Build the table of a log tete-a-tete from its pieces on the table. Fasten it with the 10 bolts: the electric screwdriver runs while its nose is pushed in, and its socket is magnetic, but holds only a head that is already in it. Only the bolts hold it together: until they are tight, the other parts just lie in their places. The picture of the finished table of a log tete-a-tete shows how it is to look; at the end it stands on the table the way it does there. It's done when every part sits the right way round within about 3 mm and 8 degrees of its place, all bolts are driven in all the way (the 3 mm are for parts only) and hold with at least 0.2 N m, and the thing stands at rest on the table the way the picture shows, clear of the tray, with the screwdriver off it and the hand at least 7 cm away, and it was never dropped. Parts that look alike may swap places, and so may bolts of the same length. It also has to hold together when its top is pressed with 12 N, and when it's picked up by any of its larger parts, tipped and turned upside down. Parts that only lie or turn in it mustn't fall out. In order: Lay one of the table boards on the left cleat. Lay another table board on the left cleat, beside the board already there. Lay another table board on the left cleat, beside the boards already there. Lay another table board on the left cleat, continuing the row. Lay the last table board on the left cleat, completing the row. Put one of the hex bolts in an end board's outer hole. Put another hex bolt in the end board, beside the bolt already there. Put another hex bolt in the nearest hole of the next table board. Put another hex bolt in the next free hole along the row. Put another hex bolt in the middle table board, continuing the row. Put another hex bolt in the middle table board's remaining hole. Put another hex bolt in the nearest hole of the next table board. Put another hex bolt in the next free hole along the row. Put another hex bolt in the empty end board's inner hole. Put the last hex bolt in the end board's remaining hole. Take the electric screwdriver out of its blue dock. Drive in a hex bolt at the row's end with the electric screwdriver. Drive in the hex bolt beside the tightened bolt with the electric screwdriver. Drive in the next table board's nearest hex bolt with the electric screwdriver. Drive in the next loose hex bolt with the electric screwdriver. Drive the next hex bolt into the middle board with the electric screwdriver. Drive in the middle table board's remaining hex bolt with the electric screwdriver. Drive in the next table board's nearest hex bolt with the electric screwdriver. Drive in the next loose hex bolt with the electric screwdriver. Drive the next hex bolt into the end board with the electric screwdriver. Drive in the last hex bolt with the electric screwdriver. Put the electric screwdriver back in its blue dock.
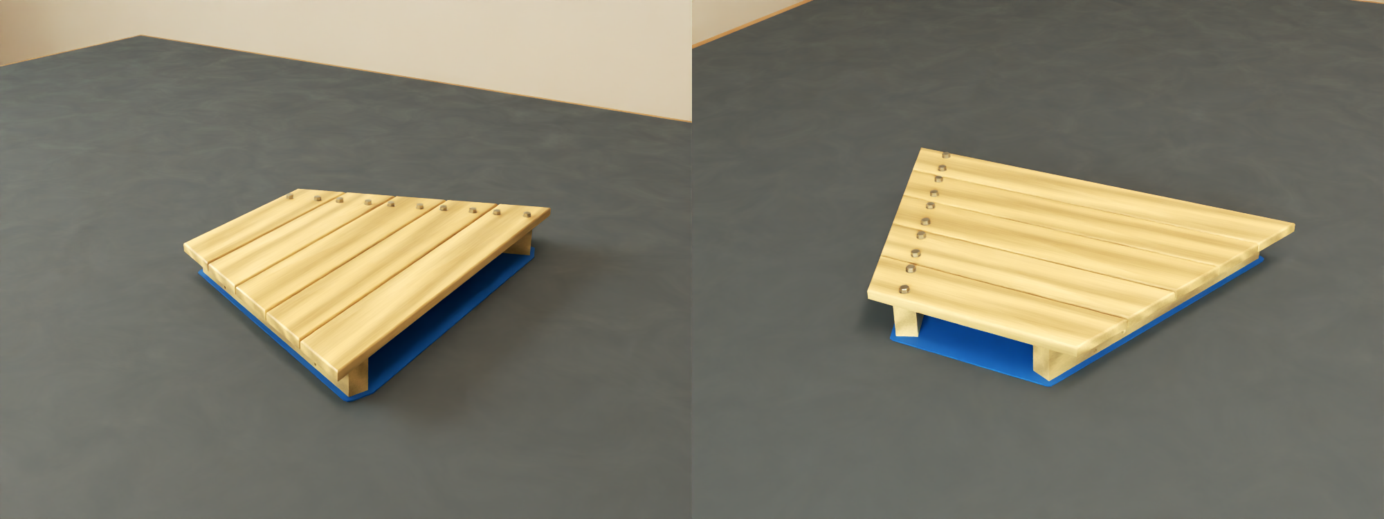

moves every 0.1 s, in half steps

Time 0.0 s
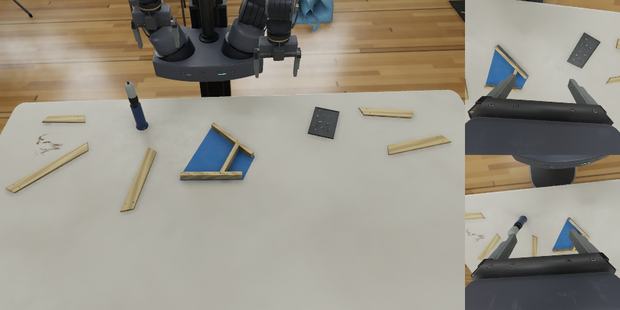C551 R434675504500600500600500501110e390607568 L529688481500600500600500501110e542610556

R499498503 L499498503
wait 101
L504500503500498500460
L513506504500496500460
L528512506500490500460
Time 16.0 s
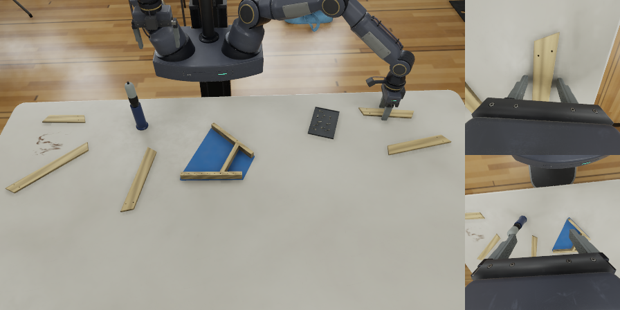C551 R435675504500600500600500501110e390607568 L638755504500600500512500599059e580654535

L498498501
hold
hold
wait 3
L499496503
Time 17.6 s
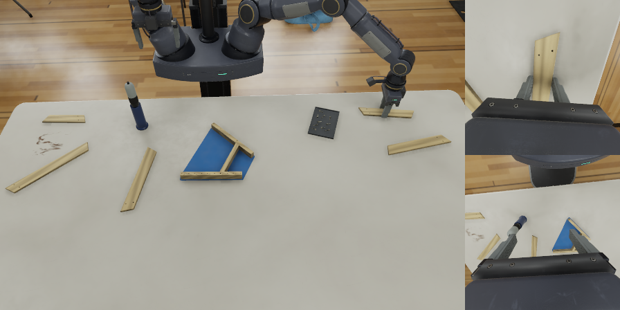C551 R435675504500600500600500501110e390607568 L638754504500600500511500599038e580653535

L496484502
L498480501
L498480501
L499486503
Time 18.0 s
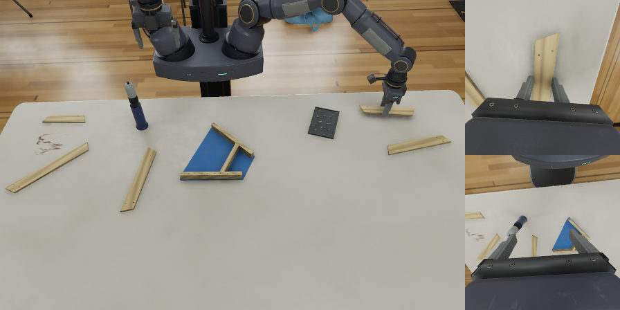C551 R435675504500600500600500501110e390607568 L638751503500600500511500599038e579651535

hold
hold
hold
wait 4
L498492501
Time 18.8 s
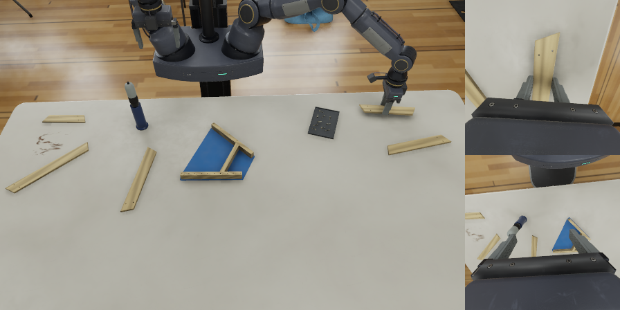C551 R435675504500600500600500501110e390607568 L638750504500600501511499599038e579651536

L498484501
L498466501
L500446500
L500436500
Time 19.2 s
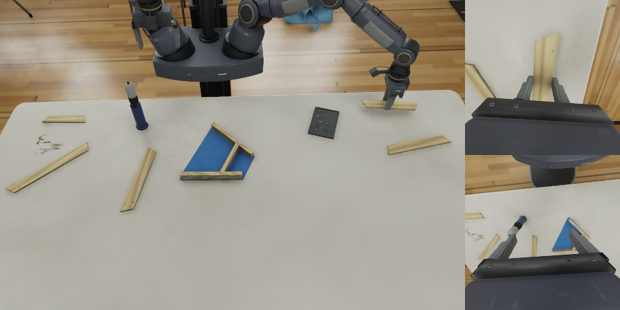C551 R435675504500600500600500501110e390607568 L638742503500600500511500599038e578648537

L501434502
L499446503
L499464503
L499480503
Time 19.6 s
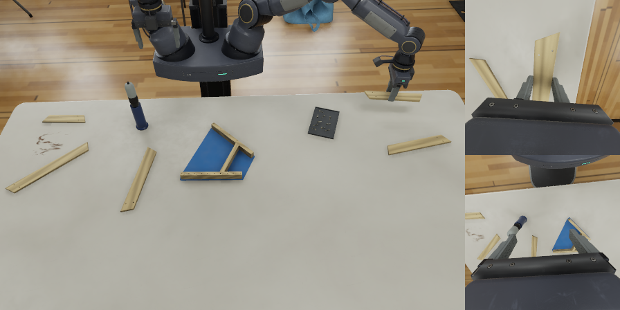C551 R435675504500600500600500501110e390607568 L639733504500600500511499599038e576643538

hold
hold
hold
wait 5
B502502500
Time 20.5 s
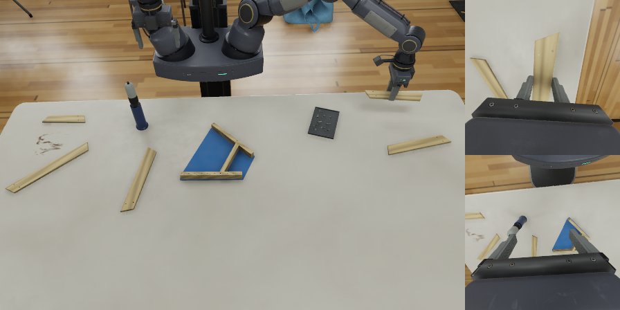C551 R435675504500600500600500501110e390607568 L639732504500600501511499599038e576642539

B509511500
B519523500
B527533500
B533540499
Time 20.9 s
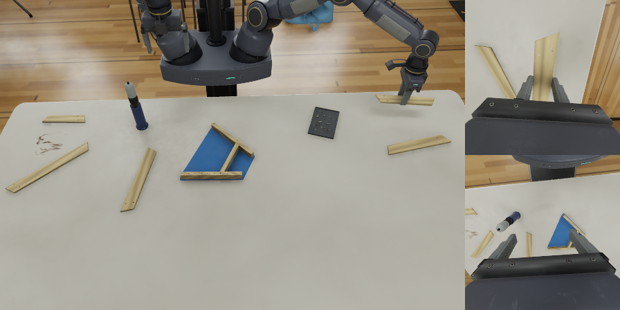C551 R445675495500600500600500501110e399607561 L649732495500600500511499599038e584642532

B535542499
B534541499
B528534500
B522526500
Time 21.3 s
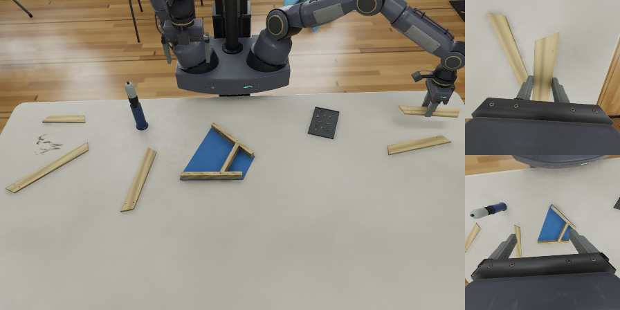C551 R462675482500600500600500501110e416607548 L666733481500600501512499599038e601642518

B511513500
hold
hold
hold
